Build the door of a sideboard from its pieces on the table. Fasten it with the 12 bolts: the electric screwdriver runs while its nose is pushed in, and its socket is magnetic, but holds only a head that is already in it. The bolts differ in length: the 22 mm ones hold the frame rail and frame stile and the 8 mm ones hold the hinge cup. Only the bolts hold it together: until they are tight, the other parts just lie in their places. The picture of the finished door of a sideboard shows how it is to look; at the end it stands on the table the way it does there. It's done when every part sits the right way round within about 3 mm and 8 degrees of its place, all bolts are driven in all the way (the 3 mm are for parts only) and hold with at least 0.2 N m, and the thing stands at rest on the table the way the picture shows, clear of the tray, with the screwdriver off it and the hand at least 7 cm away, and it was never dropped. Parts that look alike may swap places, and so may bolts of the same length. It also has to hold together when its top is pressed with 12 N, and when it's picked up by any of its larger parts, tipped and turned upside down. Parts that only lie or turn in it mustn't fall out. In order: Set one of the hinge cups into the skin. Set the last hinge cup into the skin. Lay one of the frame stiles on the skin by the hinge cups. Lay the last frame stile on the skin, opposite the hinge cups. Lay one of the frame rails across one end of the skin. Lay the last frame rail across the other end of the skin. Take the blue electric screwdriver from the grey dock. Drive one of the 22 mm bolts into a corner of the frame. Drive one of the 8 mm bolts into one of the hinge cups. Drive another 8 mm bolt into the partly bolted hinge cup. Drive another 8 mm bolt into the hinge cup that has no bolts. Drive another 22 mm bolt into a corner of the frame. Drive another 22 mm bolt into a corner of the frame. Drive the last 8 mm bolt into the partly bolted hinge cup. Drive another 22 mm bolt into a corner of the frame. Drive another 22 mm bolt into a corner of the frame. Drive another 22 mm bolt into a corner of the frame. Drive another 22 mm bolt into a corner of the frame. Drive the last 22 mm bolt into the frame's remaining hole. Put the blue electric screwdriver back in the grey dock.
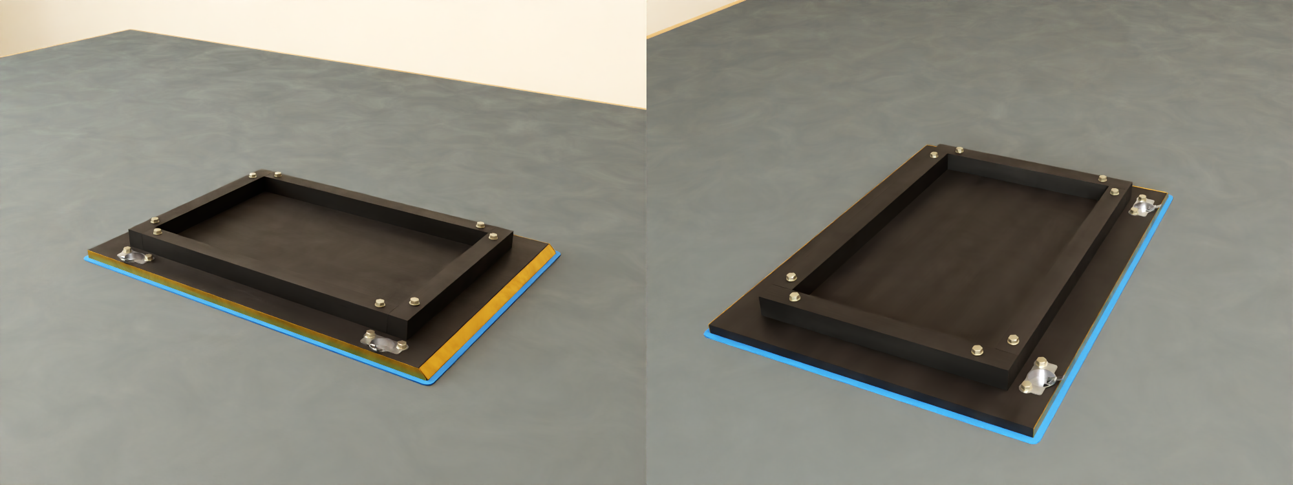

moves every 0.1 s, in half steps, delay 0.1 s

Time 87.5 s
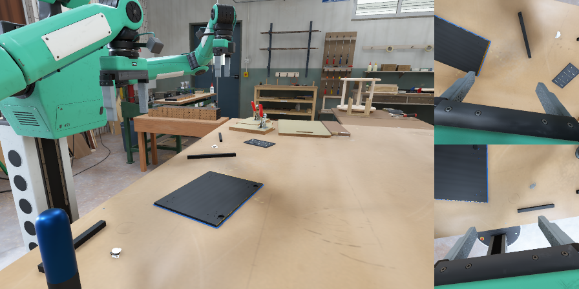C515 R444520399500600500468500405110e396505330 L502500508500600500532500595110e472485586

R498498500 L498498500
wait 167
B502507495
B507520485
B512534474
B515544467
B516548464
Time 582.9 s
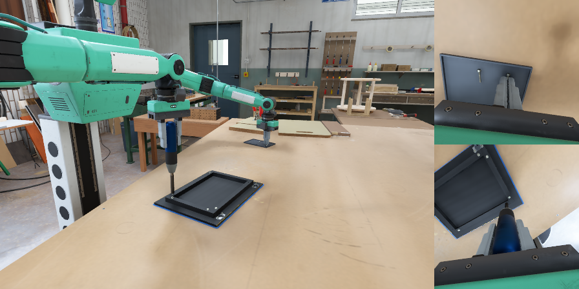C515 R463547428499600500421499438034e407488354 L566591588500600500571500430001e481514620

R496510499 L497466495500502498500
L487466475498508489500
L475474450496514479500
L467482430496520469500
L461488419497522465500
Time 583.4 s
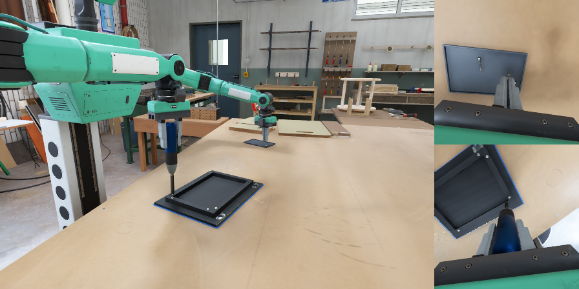C515 R463547428499600499421499438034e407488354 L563584582508600499567494426002e477509625

L456490414499524463500
L455488411499524463500
L455486407499524463500
L458488406502522462500
L459490408504522460500
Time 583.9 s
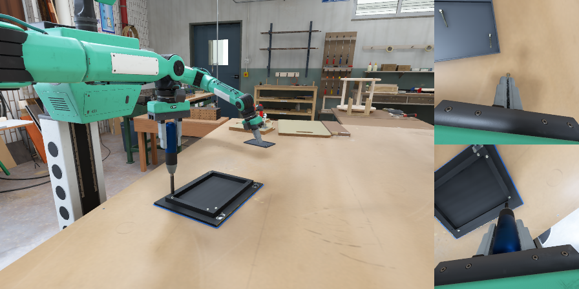C515 R462547428500600500421499438034e407488354 L551581559541591492542473414002e471505632

R496508499 L461488411506522460500
L458488412508520461500
L456486412510518459500
R496508499 L456484414510516459500
L456484414510516459500e517570456
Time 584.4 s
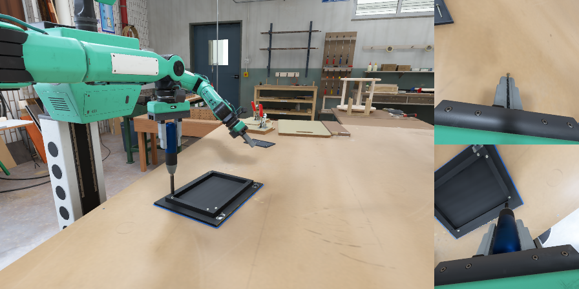C515 R462547428500600499421499438034e407488354 L539579534570570486513468406002e473515627

L454486413513514458500
L455486411515512458500
L455486411515512458500
L454486413515510458500
R498508500 L454486415516508458500
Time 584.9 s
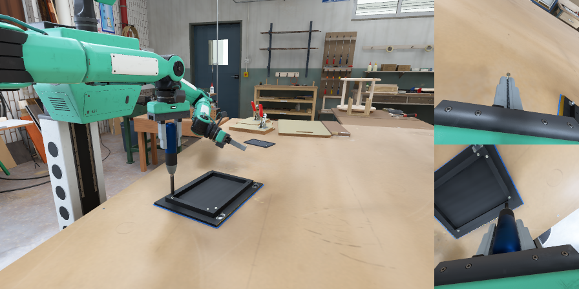C515 R462548428500600500421499438034e407488354 L527575510590540481489478403002e476537612

L454486415516506458500
L458488424513504464500e506558422
L465490440512504472500
L477492461508502479500
L486494477504500489500
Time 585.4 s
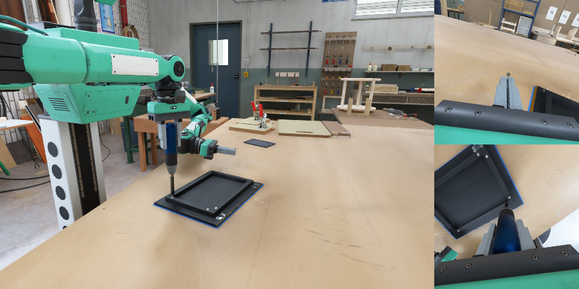C515 R462548428500600500421499438034e407489354 L515572490597510480480497402002e476555592

L492496488503500495500
L496498497
hold
hold
hold
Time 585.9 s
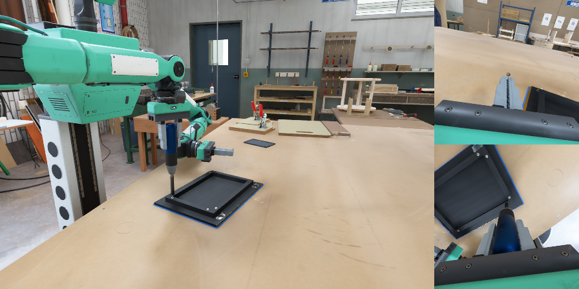C515 R462548428500600500421499438034e407489354 L513571486598505480480500402002e476557588

hold
hold
hold
hold
hold
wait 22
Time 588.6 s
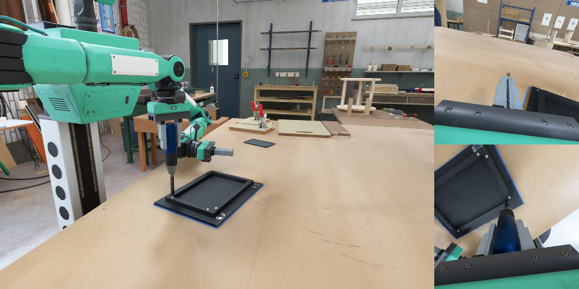C515 R462548428499600500421499438034e407489354 L513571486598505480480500402002e476557588

hold
hold
hold
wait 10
R498504500
R498500500
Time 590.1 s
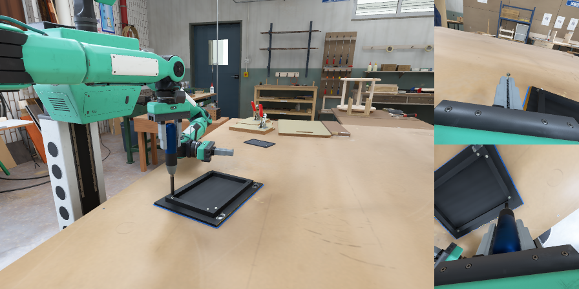C515 R462548428499600500421499438034e407489354 L513571486598505480480500402002e476557588

R498490500
R498478500e498484500
R501466506 Le502498498
R512450523
R528454542
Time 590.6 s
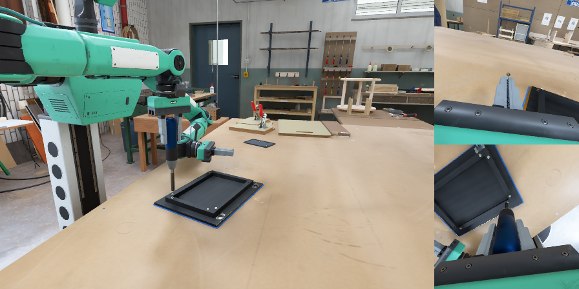C515 R463542429500600500421500438034e407485354 L513571486598505480480500402002e476558588

R549468563
R563472574
R566474578
R564474578
R564474578
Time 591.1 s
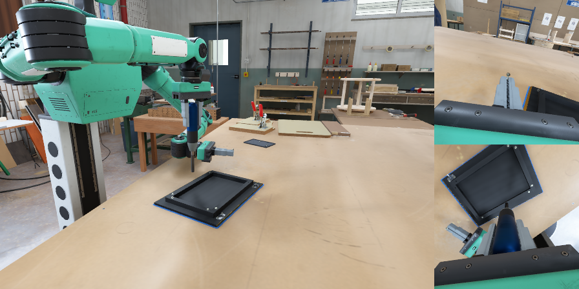C515 R479535447499600500421499438034e425480368 L513571486598505480480500402002e476557588

R562472578
R562470580
R564470578
R564472578
R564472578
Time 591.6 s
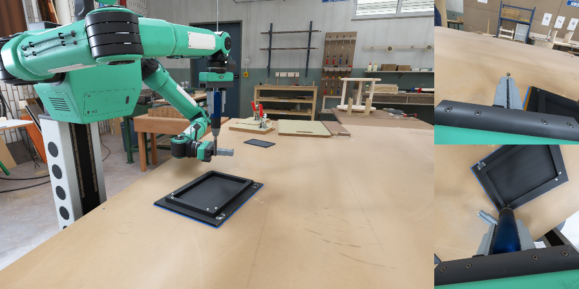C515 R498528469499600500421499438034e442477391 L513571487598505480480500402002e476557588

R564472578
R554480568
R538494546
R520504522
R507510505
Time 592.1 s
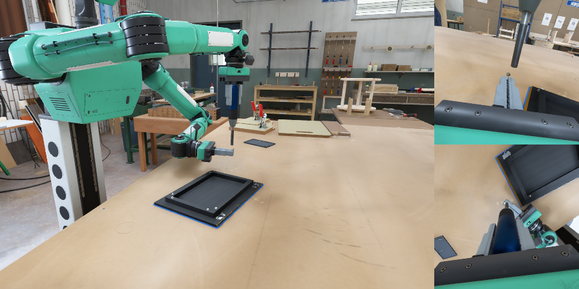C515 R512524486499600500421499438034e452475415 L513571487598505480480500402002e476557588

R498508498
hold
hold
hold
hold
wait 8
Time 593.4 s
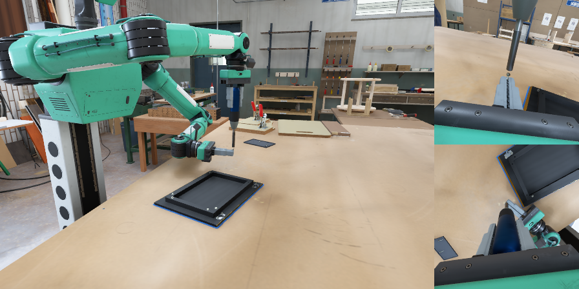C515 R513526486500600500421500438034e452476416 L513571487598505480480500402002e476557588

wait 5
R496496499
R494498499
R496500499
R496502499
R496502499
R496502499
R498506500
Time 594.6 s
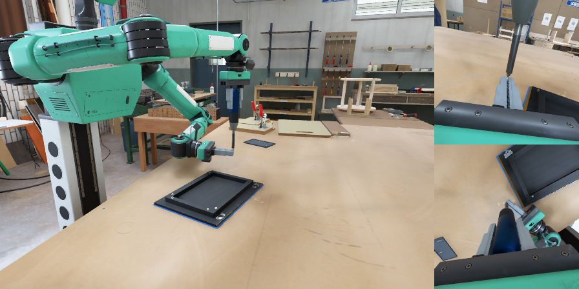C515 R513528486500600500421500438034e452477415 L513571487598505480480500402002e476557588

R498512500
R498516500
R498514500
hold
hold
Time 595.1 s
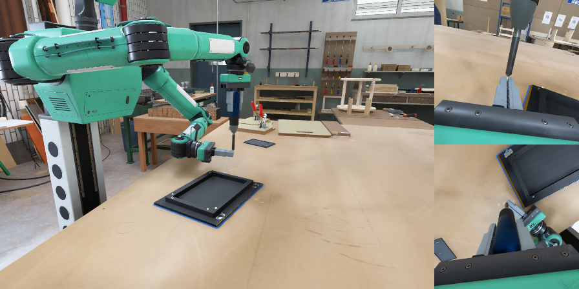C515 R513530486499600500421499438034e452478416 L513572487598506480480500402002e476557588

hold
R496502499
R496494499
hold
R496494499 L496494499
